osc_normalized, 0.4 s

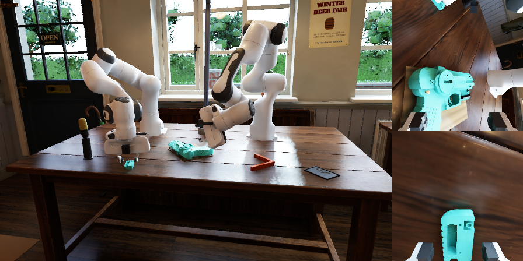R 622 -251 35, 0 1 -100, -28 96 1, 51. L 483 57 138, -18 -86 -47, -50 -33 80, 65. Camera 1712 312 474, -95 -21 -25, -21 98 -2

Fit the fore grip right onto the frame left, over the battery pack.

[-0.006, -0.003, -0.104, 0.000, 0.000, 0.000, -0.28, 0.000, 0.000, 0.000, 0.000, 0.000, 0.000, -0.61]
